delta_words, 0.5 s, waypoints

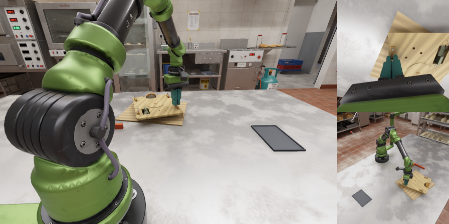R 31 255 647, 0 100 0, -90 0 -45, 6. Camera 314, -1 43 90, 100 1 0

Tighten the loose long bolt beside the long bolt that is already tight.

R right 4 up 1 away 1 cw 44 close 1
